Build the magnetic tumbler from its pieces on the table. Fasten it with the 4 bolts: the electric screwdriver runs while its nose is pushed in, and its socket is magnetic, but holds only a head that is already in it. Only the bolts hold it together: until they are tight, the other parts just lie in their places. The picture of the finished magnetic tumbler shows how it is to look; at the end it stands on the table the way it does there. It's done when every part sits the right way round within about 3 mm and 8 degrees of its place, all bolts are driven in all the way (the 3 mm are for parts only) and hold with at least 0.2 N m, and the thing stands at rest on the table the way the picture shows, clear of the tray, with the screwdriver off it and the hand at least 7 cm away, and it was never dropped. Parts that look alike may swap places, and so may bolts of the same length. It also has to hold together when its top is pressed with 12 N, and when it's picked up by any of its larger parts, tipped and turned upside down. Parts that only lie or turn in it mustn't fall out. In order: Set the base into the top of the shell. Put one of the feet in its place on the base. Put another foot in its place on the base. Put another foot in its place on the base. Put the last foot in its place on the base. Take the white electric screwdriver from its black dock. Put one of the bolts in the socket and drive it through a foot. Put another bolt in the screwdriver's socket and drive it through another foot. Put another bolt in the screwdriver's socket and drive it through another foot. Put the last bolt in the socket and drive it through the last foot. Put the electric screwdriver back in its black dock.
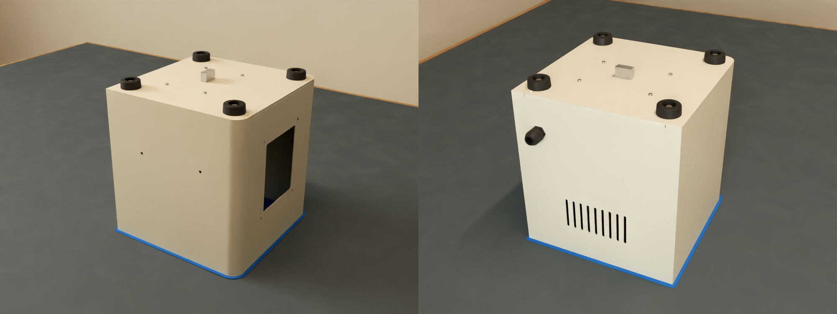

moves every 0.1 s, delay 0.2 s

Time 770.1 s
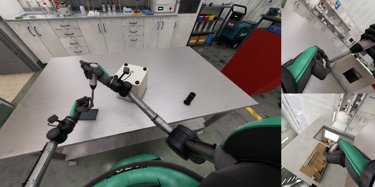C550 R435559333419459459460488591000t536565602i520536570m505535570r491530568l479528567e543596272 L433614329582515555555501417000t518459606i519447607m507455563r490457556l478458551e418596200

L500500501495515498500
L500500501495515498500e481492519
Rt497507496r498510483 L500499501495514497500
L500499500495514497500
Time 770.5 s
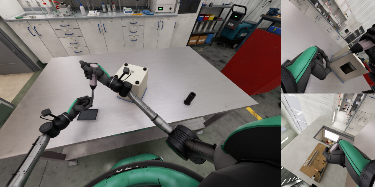C550 R435559333419458459460488591000t536565602i520536570m505535570r491530568l479528567e543596272 L434614329593515534536492407000t518459606i519447607m507455563r490457556l478458551e410593208

L500499500495514498500
L500500501495514498500
L500500501495514497500
L500499501495514497500
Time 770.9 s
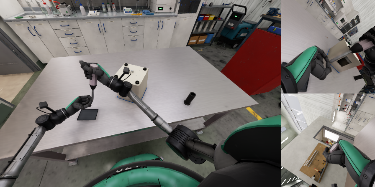C550 R435559332419458459460488591000t536565602i520536570m505535570r491530568l479528567e543596272 L434614328598512516518485403000t518459606i519447607m507455563r490457556l478458551e405590217

L500499501495514497500
L501499501495515498500
Rt498507495i501506483 L501499500496513498500
L501499500498507499500
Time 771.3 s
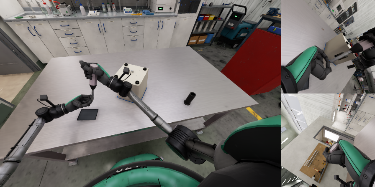C550 R435559332419458459460488591000t536565602i520536570m505535570r491530568l479528567e543596272 L434613328600507494496477403000t518459606i519447607m507455563r490457556l478458551e404588229

hold
hold
hold
hold
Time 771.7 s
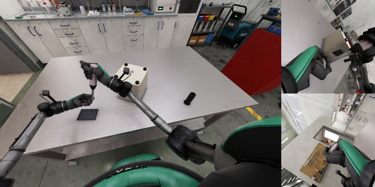C550 R435559332419458459460488591000t536565601i520537570m505535570r491529568l479528567e543596272 L434613328599506485487475404000t518459606i519447607m507455563r490457556l478458551e404587232

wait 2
L500498499
hold
Rt498506497
Rr499511483 L501499500
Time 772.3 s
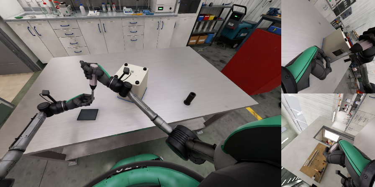C550 R435559332419458459460488591000t536566601i520537570m505535570r491529568l479528567e543596272 L434613328599506485487475404000t518459606i519447607m507455563r490457556l478458551e403587232

hold
L500500500
hold
L500501499
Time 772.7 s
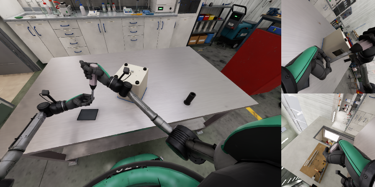C550 R435559332419458459460488591000t536565602i520537570m505535570r491530568l479528567e543596272 L434613328599506485487475404000t518459606i519447607m507455563r490457556l478458551e404587232

L499501499
hold
hold
Lt500493496
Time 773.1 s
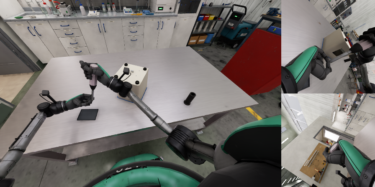C550 R435559332419458459460488591000t536565602i520537570m505535570r491530568l479528567e542597272 L433613328599506485487475404000t519459606i519447607m507455563r490457556l478458551e404587233

hold
hold
Rt497507496
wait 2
Rt498507495 Lt500495496i501505497
L500501499t500495497i501504498
Lt500496497i501503498
hold
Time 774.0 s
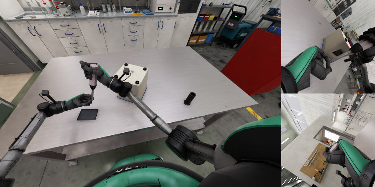C550 R435559332419457459460488591000t536565602i520537570m505535570r491530568l479528567e542597272 L433613328599506485487475404000t518459606i519447607m507455563r490457556l478458551e404587232

Li500503499m500501501
L500501500t500497498r500500501l501501501
L500502500r500501501
L500502499i501502499m500500501
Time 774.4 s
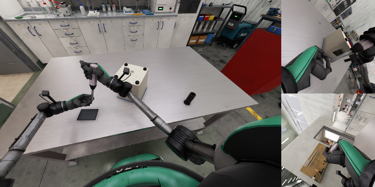C550 R435559332419458459460488591000t536566601i520537570m505535570r491530568l479528567e542597272 L433614328599506485487475404000t518460606i519447607m507456564r490457557l478458551e404587233

R500499499501500500500i501506482 L500503498l500500501
Rt498506497 L499504498i500502499m500500502r500500501
Rr498510482 L499503499
L499502499t500498499
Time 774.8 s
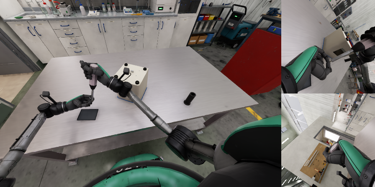C550 R435559332419458459460487591000t536565602i520536570m505535570r491530568l479528567e542597272 L433616327599506485487474404000t518459605i520447607m507455565r490458558l478459552e404587233

L499502499
L500499500
L501498500l501501501
hold
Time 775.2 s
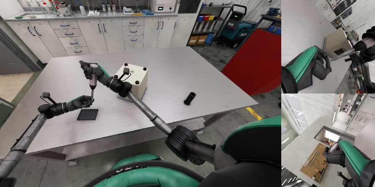C550 R435559332419458459461487591000t536565602i520536570m505535570r491529568l479528567e542597272 L433616327599506485487475404000t518459605i519447607m507456566r490458558l478459553e404587233

hold
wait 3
L500498500
Rr499511483 L501496501
Rt497507495 L501496502
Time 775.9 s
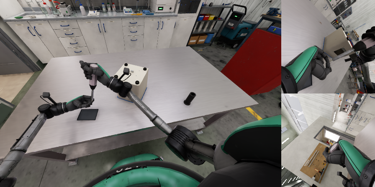C550 R435559332419458459460487591000t536565602i520536570m505535570r491529568l479528567e542597272 L433616327599506485487475404000t518459605i519447607m507456566r490458558l479460553e404587233

Rm500508487 L501499501
L500501499
Rt498507496 L499502498
hold
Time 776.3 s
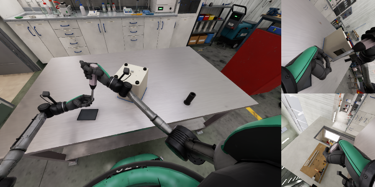C550 R435559332419458459460487591000t536566601i520536570m506535570r491530568l479528567e542597272 L433616328599506485487475404000t518459605i519447607m507456566r490458558l479460553e404587233

L499501499
hold
hold
hold
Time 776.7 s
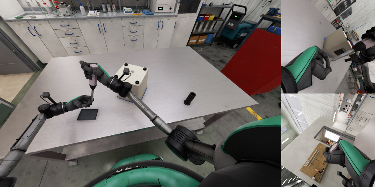C550 R435559332419458459460487591000t536565602i520536570m506535570r491530568l479528567e542597272 L432616327599506485487475404000t518459605i519447607m507456566r490458558l479460553e404587233

hold
hold
hold
hold
Rm500508486
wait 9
Rl498512479
hold
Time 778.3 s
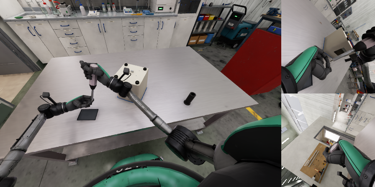C550 R435559332419458459460487591000t536565602i520536570m506535570r491530568l479528567e542597272 L432616327599506485487475404000t518459605i519447607m507456566r490458558l479460553e404587233

hold
hold
Rm499508486r498510482
Rl499513480
hold
hold
hold
Rm500508486
Ri501506483l498512480
hold
hold
Rr499511482
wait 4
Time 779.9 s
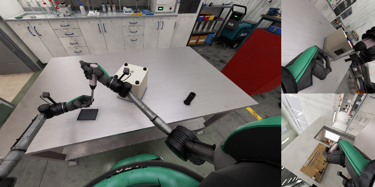C550 R435559332419458459460487591000t536565602i520537570m505535570r491529568l479528567e542597272 L432616327599506485487475404000t518459605i519447607m507456566r490458558l479460553e404587233

hold
hold
hold
hold
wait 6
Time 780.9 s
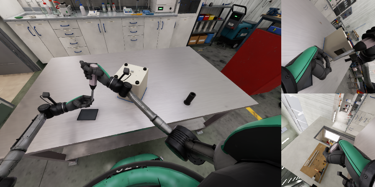C550 R435559332419458459460487591000t536565602i520537570m505535570r491529568l479528567e542597272 L432616327599506485487475404000t518459605i519447607m507456566r490458558l479460553e404587233

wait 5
R500496500 Lt500499499i500501499m499500501r500501501
R500493500 Lt500503500i500498500m499501503r500502503l500500502
R501486501501500498500 Lt499507501i499494500m500500505r500501503l501502503
R501477502502501497500 L500500500t500508501i499493501m500499505l500501505
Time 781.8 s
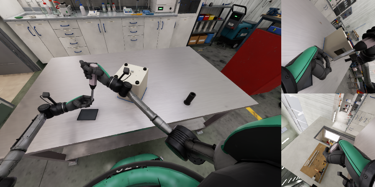C550 R435558332419458459460487591000t536565602i520537570m505535570r491529568l479528567e542596272 L432616327599506485487475404000t518459605i519447607m506456567r490459560l479460554e404587233

R503466506502501496500 L498497503499498500500m500499504r500500502
R506458512503501495500 L497492508499496501500r500500502
R511454520504501494500r499511483 L500486514498492502500i500499500m500500502r500500502l500500502
R516456528504501493500e529462547 L507480522496488503500r500500502
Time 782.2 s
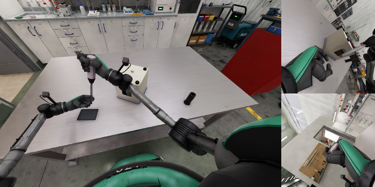C550 R437543337416464458461486591000t536565602i520537570m505535570r491529568l479528567e548591283 L431614330599507489491473404004t518467606i518440608m506455572r490459563l479461559e404587233

R520462535504502493500e526460541 L515475528494483504500m500501501r500500502
R523470540504502493500 L521471531492479505500m500501501
R522479541504501493500e513470523 L525471530492477504500
R521487540503501494500 L525472528493478504500
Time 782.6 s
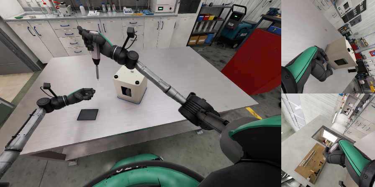C550 R445529352413474458461485591000t536565602i520537570m505535570r491530568l479528567e558576300 L438604343598513514518464409004t518467606i518440608m506456574r490459565l478461560e401585229

R519492538503502494500 L524475526494480504500
R518496536503502494500r498510483 L524476525494481504500
R518498534503501495500t498506496 L524478524494482503500
R518503534503501495500e495482509 L525478525494481503500
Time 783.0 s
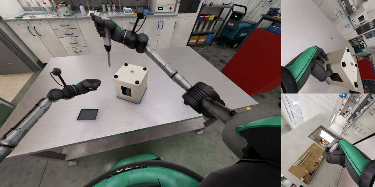C550 R452526367410482459462484591000t536565602i520537570m505535570r491530568l479528567e558567306 L447595354591520537542458420004t518467606i518440608m506456574r490459565l478461560e396579233

R518509536504502494500 L527478528494479504500
R517515534504502494500 L528478529494479505500
R514520526503501495500 L525484527494482504500
R509519516502501496500 L519492521496487502500
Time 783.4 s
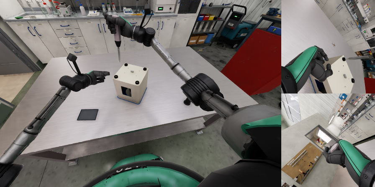C550 R460532384409491460462482591000t536565601i520536570m505535570r491529568l479528567e554561309 L459585368574530561567455441004t518467606i518440608m506456574r490459565l478461560e409585246

R504513507l499513481 L511499511497492501500
R501506502 L505502504498496501500
R500503499 L501503501
L501502500
